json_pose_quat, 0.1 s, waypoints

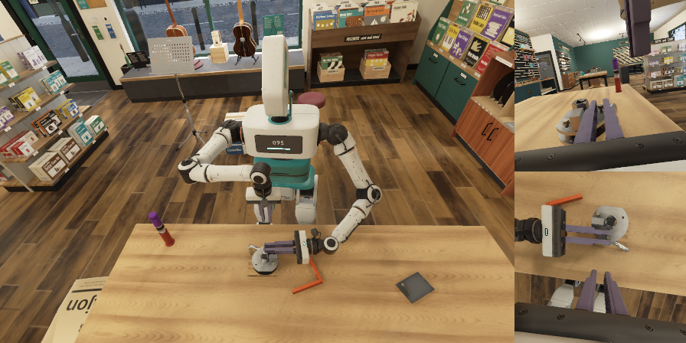R 392 -25 211, 0 0 -100, 12 -99 0, 16. L 474 -17 114, 18 -98 0, -98 -18 -1, 13. Base. Camera 983 137 1038, -71 -21 -67, -19 98 -10
{"right": {"position": [0.392, -0.025, 0.211], "rotation": [0.001, -0.998, -0.060, 0.001], "gripper": 0.016}, "left": {"position": [0.474, -0.017, 0.114], "rotation": [0.451, 0.542, -0.455, 0.544], "gripper": 0.013}, "base": [0.000, 0.000, 0.000]}

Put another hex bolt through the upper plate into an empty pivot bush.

{"right": {"rotation": [-0.003, -0.998, -0.061, 0.000]}, "left": {"position": [0.473, -0.016, 0.112], "rotation": [0.452, 0.544, -0.452, 0.543], "gripper": 0.000}}
